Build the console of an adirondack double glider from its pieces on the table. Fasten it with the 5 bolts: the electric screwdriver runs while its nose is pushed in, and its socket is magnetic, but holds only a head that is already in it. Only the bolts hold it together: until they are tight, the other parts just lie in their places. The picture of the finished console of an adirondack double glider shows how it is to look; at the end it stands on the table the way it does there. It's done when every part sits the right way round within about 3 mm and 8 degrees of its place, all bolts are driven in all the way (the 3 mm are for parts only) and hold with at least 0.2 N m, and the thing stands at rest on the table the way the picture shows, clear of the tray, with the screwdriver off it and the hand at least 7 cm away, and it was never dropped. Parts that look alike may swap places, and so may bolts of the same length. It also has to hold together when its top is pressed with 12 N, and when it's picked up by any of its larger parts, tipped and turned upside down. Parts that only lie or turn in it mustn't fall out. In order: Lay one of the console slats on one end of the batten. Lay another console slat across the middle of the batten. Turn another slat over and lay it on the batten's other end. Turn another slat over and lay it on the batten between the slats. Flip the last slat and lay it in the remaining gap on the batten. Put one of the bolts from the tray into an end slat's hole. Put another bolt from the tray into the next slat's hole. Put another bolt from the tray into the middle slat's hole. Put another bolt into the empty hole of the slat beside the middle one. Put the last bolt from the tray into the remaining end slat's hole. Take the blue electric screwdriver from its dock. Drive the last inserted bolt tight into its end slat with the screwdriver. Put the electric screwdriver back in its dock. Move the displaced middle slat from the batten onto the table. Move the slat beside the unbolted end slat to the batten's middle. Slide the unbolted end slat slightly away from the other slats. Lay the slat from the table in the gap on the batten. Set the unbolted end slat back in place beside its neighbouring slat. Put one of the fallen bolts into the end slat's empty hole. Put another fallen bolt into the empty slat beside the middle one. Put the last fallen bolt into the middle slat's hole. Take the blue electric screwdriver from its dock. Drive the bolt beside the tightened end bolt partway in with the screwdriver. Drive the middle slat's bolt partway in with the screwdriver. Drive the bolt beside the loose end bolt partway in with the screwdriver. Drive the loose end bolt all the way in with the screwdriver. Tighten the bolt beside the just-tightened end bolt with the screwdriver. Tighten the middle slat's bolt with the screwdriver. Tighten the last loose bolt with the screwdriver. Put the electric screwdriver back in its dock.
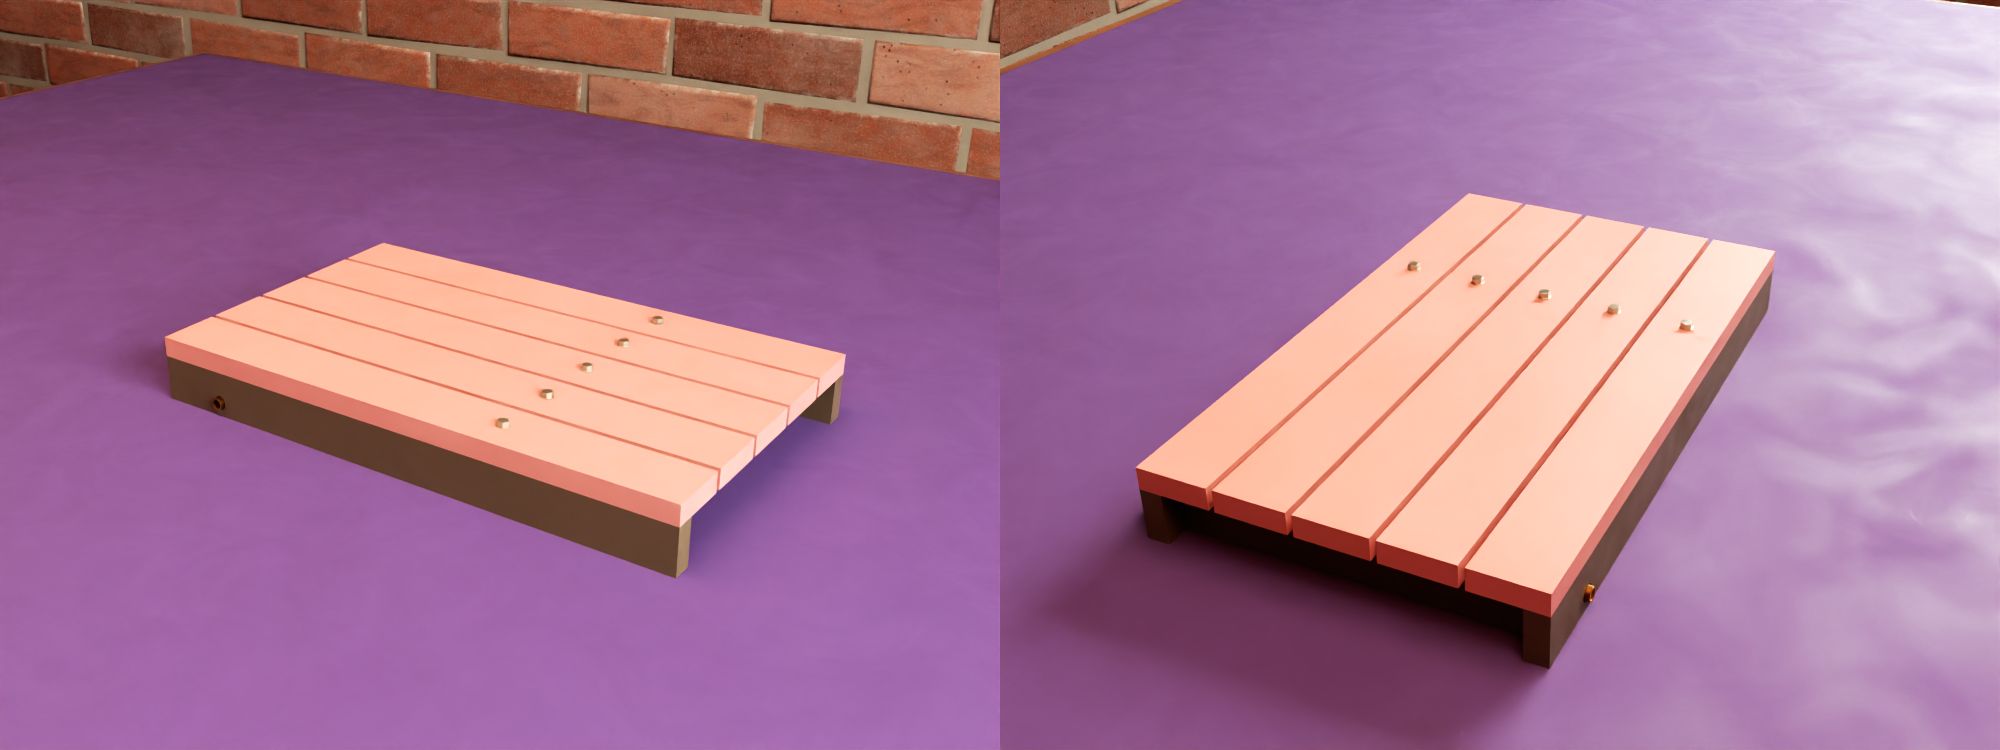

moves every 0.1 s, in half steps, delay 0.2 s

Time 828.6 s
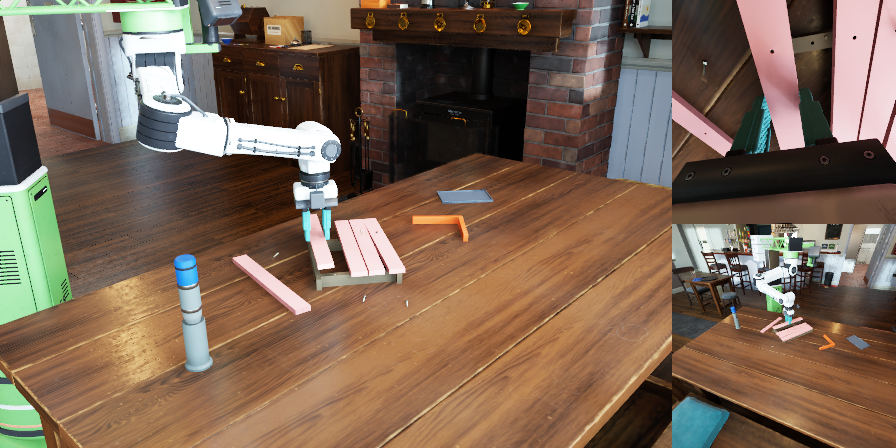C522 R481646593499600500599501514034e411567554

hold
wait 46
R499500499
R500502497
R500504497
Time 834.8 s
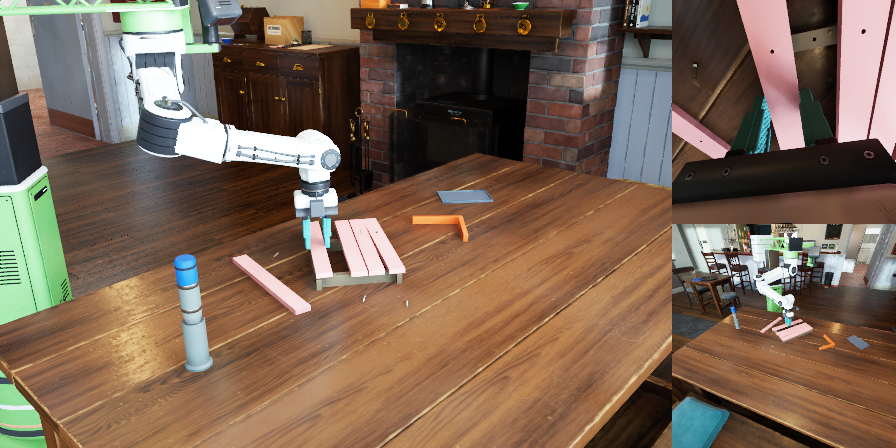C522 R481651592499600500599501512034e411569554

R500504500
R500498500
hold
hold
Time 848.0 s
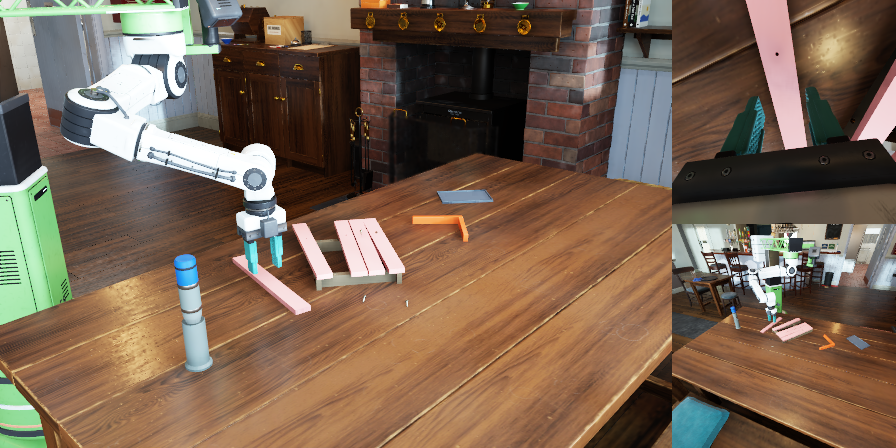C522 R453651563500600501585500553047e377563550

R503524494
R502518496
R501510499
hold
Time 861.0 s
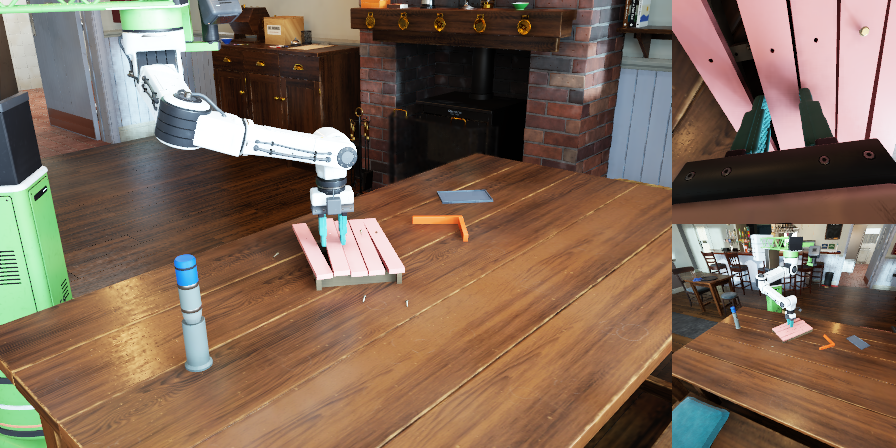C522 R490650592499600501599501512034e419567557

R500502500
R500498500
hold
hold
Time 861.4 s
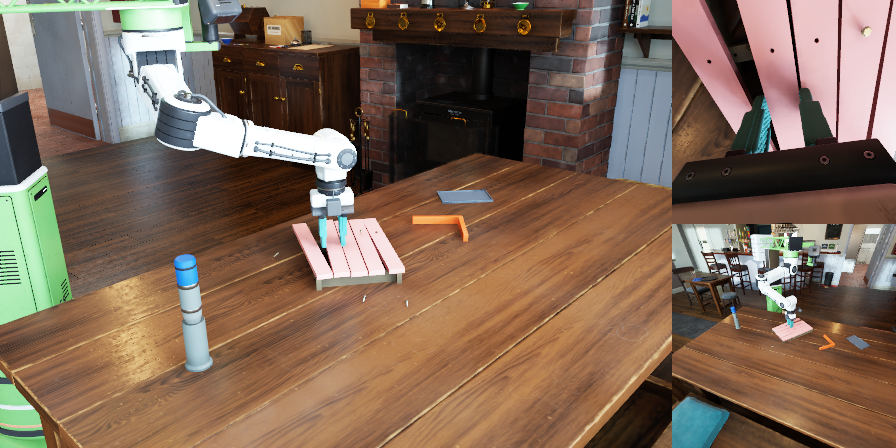C522 R490650592500600501599500512034e419567557

hold
hold
hold
hold
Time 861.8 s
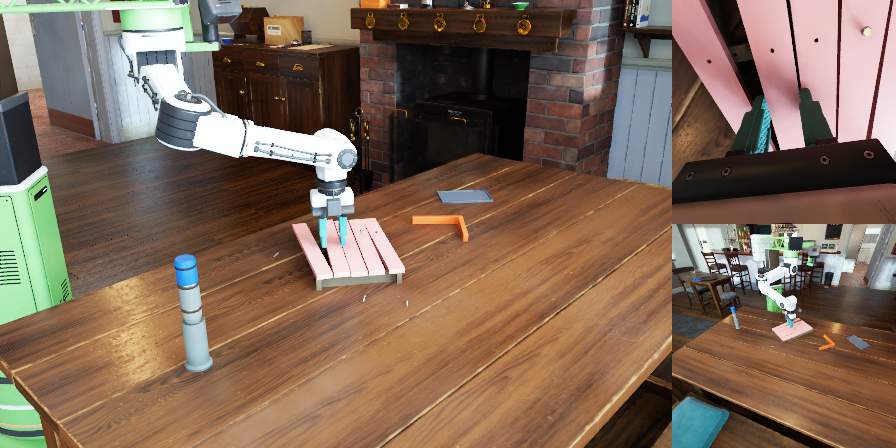C522 R490650592499600501599501512034e420567557

R500500500500500500514
R500500500500500500508
hold
hold
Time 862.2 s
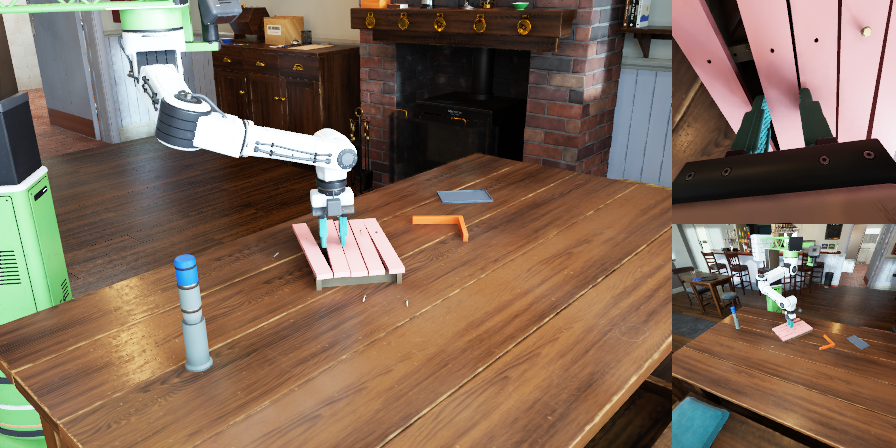C522 R490650592499600501599501512034e420567557

hold
hold
hold
hold
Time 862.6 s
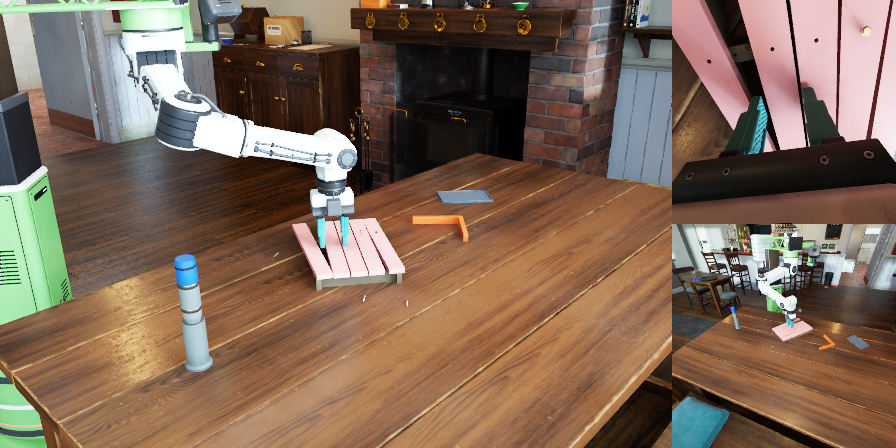C522 R490650592499600501599500512042e420567557

hold
hold
hold
hold
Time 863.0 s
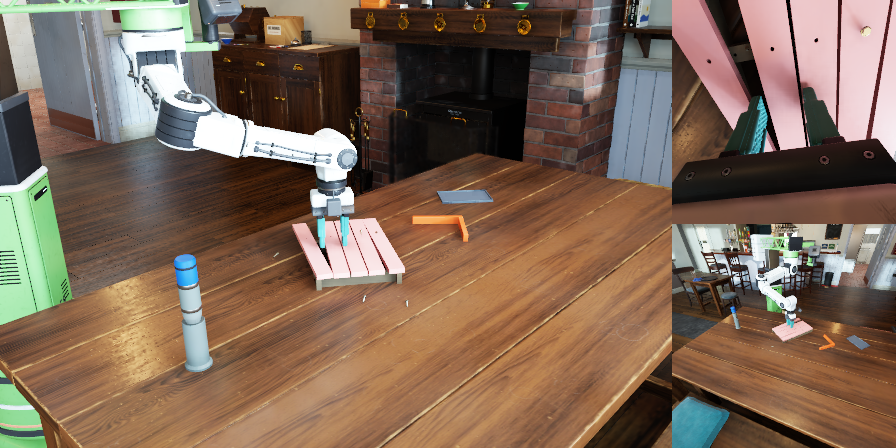C522 R490650592499600501599501512042e420567557

hold
hold
hold
hold
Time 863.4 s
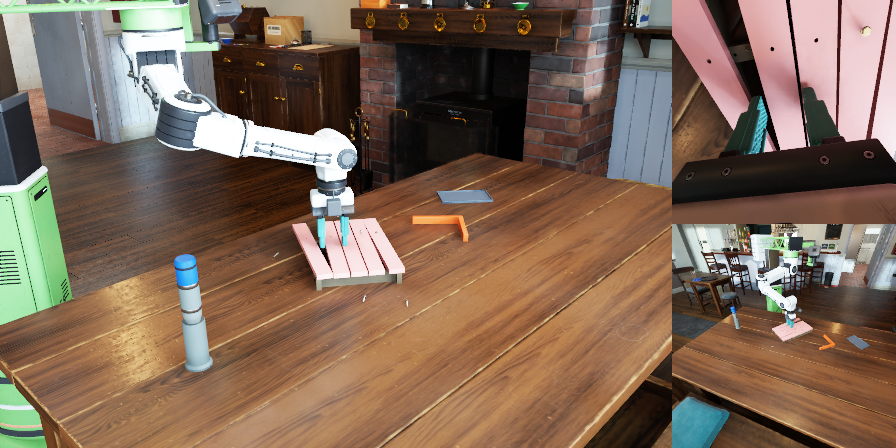C522 R490650592499600501599501512042e420567557

hold
hold
hold
hold
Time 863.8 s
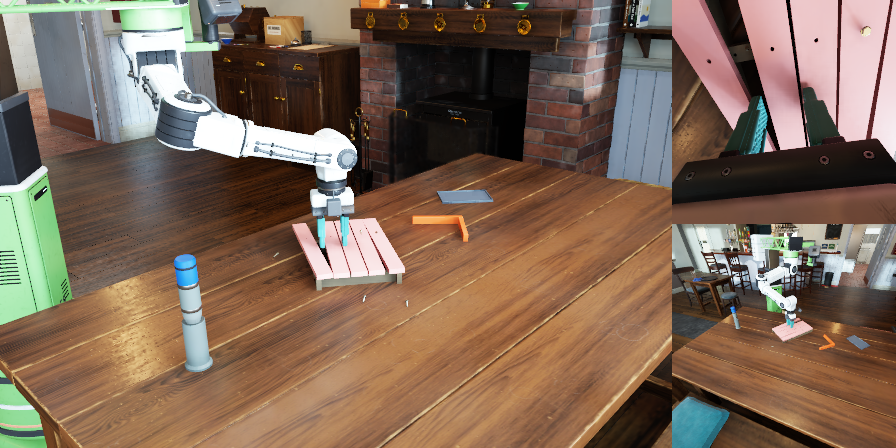C522 R490650592499600501599501512042e420567557

hold
hold
hold
hold
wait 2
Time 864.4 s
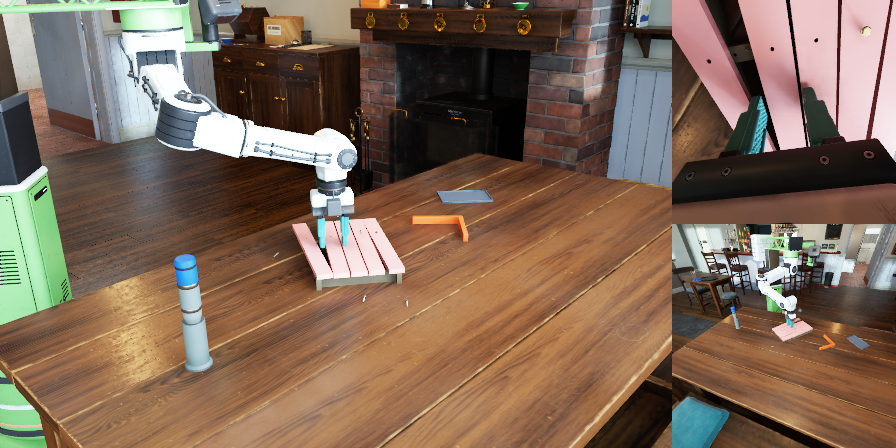C522 R490650592499600501599500512042e420567557

hold
hold
hold
hold
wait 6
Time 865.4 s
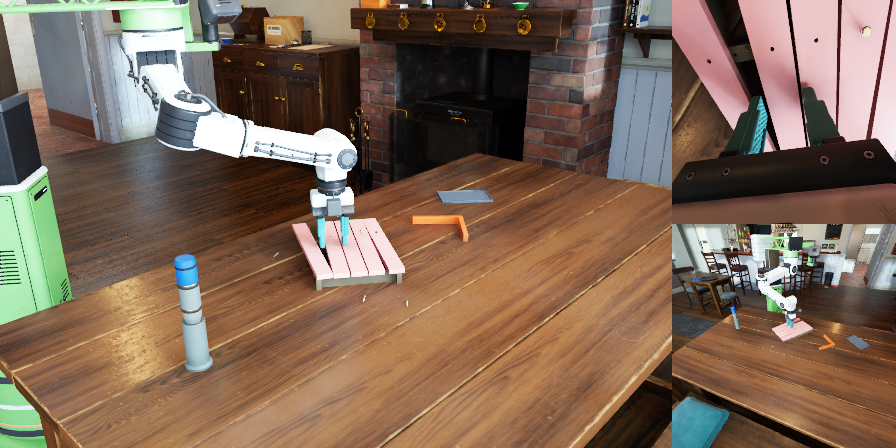C522 R490650592499600501599500512042e420567557

hold
hold
hold
hold
hold
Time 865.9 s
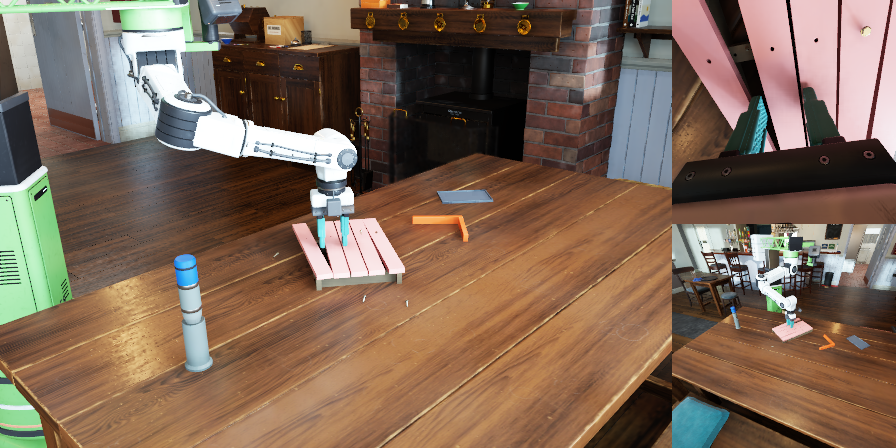C522 R490650592499600501599500512042e420567557

hold
hold
hold
hold
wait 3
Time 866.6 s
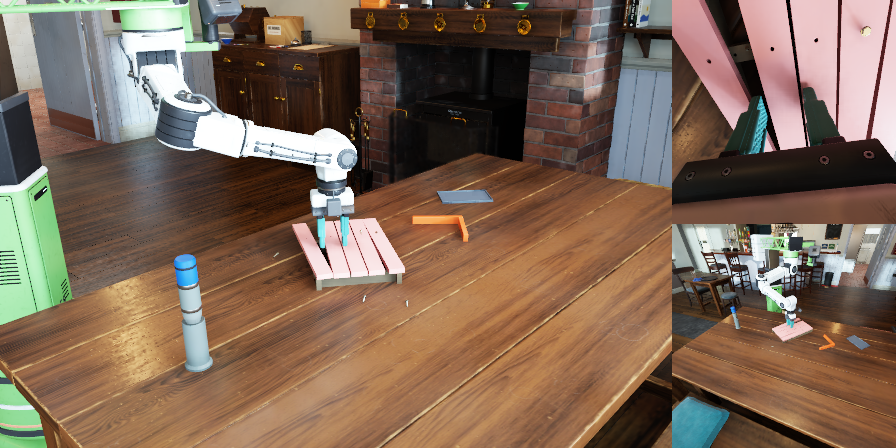C522 R490650592499600501599500512042e420567557

hold
hold
hold
hold
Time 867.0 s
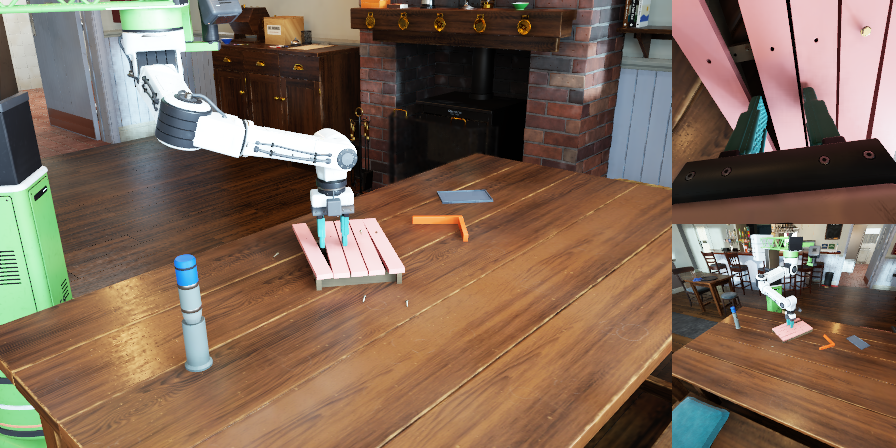C522 R490650592499600501599500512042e420567557

hold
hold
hold
hold
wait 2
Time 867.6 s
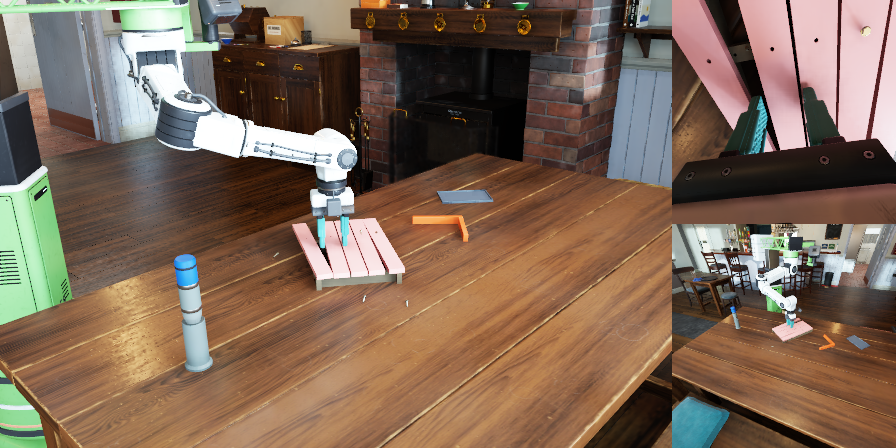C522 R490650592499600501599500512042e420567557

hold
hold
hold
hold
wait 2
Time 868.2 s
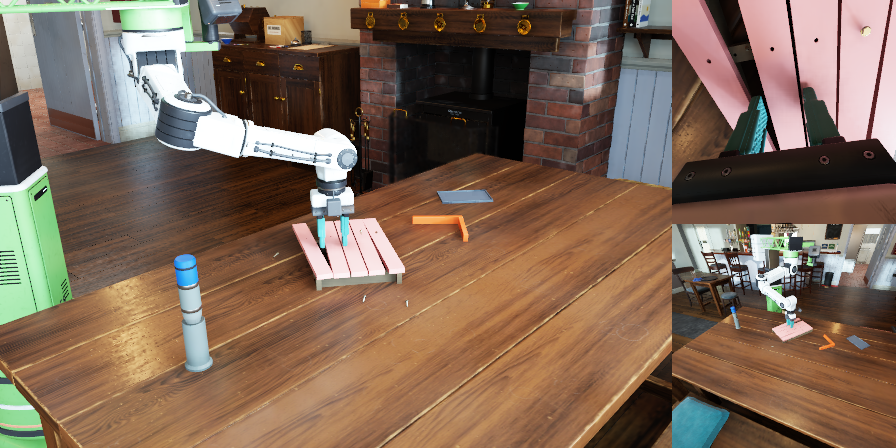C522 R490650592499600501599500512042e420567557

hold
hold
hold
hold
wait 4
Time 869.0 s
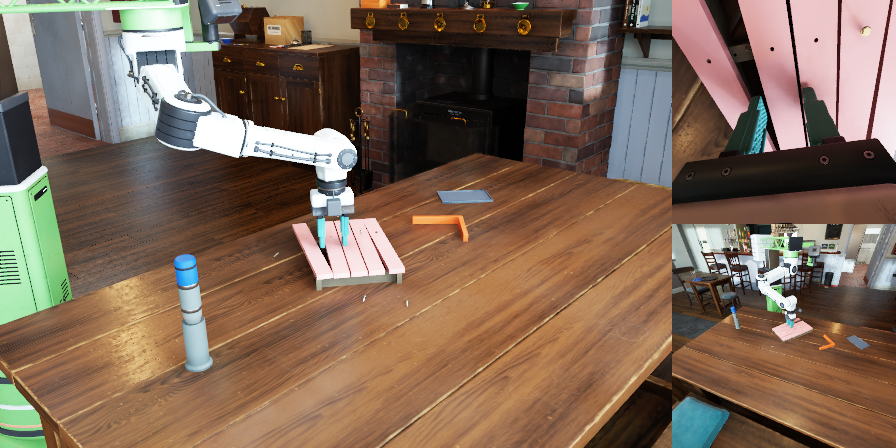C522 R490650592499600501599500512042e420567557

hold
hold
hold
hold
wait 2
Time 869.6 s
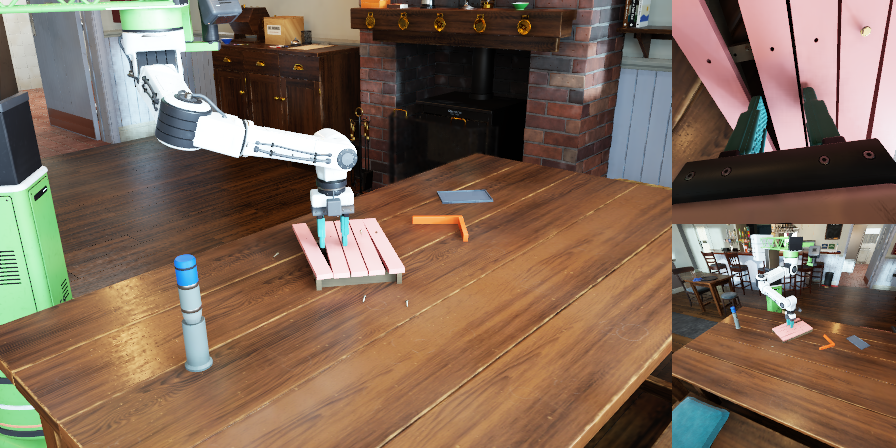C522 R490650592499600501599500512042e420567557

hold
hold
hold
hold
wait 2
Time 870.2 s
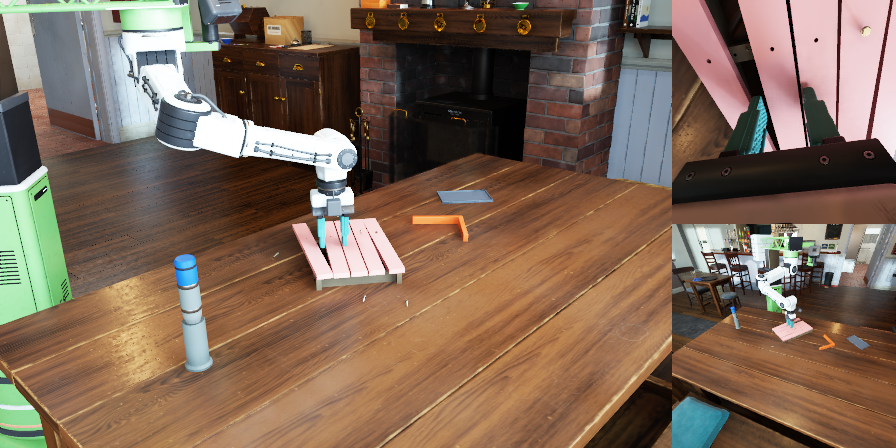C522 R490650592499600501599500512042e420567557

hold
hold
hold
hold
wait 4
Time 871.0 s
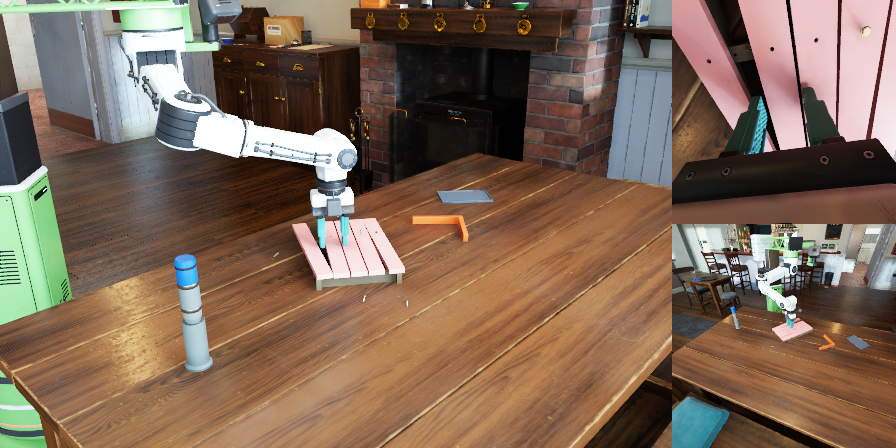C522 R490650592499600501599500512042e420567557

hold
hold
hold
hold
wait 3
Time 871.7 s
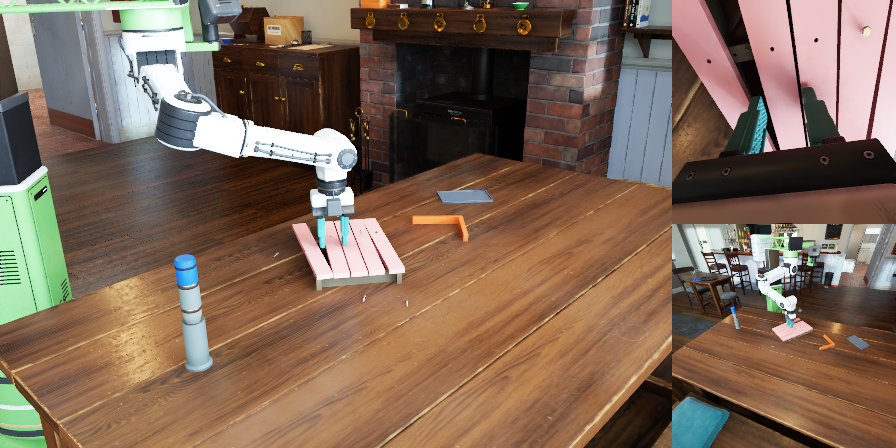C522 R490650592499600501599500512042e420567557

hold
hold
hold
hold
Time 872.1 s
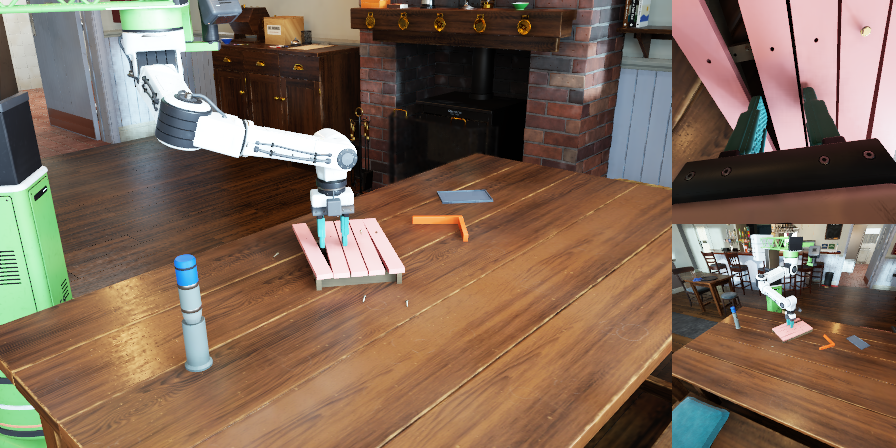C522 R490650592499600501599500512042e420567557

hold
hold
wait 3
R500494500
R500486500
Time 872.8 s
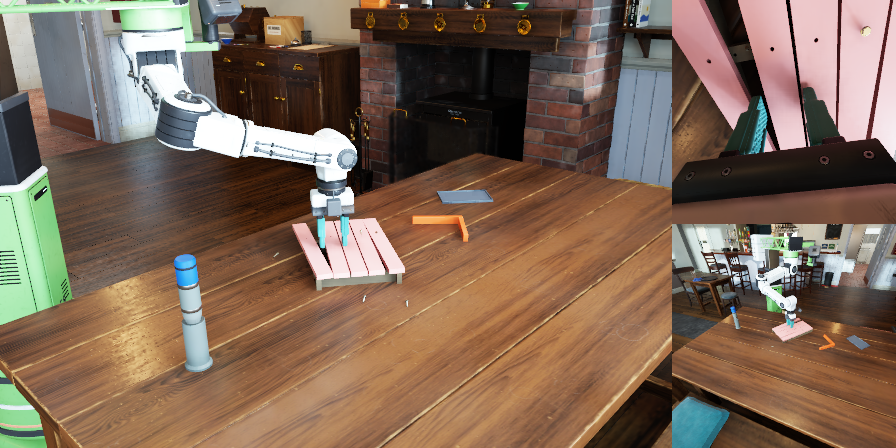C522 R490650592499600501599500512042e420567557

R497476500
R492470500500498500500
R480472502500494500500
R466480504500492500500
